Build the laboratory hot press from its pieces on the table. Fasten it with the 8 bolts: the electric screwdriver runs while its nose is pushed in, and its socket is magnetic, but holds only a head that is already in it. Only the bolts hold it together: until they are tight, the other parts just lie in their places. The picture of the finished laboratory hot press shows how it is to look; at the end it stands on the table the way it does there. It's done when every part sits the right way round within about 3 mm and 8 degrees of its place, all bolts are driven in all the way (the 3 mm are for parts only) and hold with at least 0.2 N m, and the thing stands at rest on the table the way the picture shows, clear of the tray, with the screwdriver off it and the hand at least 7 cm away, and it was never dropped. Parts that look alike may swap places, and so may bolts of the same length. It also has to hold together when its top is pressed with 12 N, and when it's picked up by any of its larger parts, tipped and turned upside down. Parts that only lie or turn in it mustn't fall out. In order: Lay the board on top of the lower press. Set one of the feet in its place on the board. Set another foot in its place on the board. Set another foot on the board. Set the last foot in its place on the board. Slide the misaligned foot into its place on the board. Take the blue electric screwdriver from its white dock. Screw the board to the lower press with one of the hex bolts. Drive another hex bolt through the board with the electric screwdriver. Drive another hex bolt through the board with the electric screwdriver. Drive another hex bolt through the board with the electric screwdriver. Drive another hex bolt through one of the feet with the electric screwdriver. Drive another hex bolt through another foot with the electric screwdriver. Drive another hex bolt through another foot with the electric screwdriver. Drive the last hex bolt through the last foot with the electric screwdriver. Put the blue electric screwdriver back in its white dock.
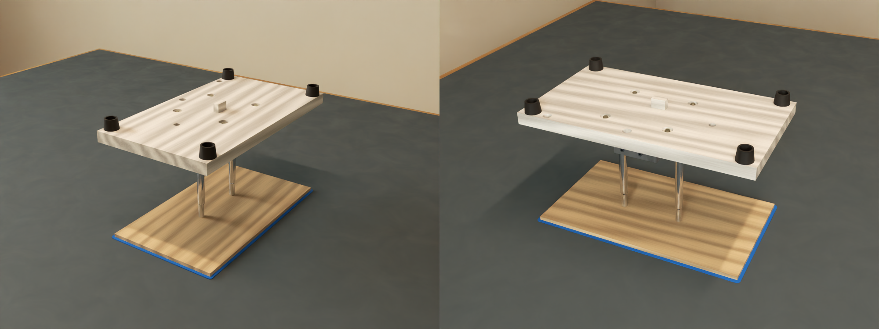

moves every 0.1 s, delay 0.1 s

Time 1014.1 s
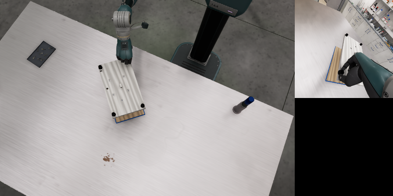C572 R478783393499600501506501400005t515531624i516558625m507544570r491540561l479539555e487766491

Rm500500497l500500498
Rm500500497r500500497
Rm500500497r500501497l500501498
Rm500500497
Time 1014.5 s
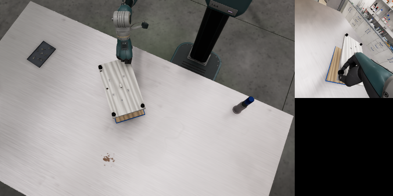C572 R478783393499600501506501400005t515531624i516558625m507544566r491540558l479539553e487766491

Rm500500497r499501499
Rm500501498r499501499l500501499
hold
Rr500501499l499501499
Rr500502499
hold
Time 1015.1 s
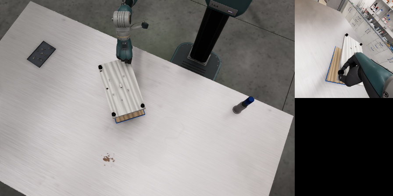C572 R478783393499600501506501400005t515531624i516558625m507545563r490543556l478542551e487766491

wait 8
R501498501
R501497501
R499497503
R497498504
R496499505
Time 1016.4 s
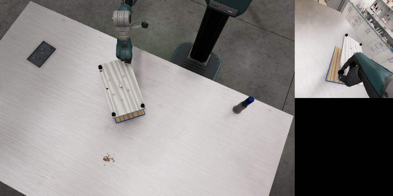C572 R477782394499600501506501400005t515531624i516558625m507545563r490543556l478542551e487765492

R497500504
hold
hold
hold
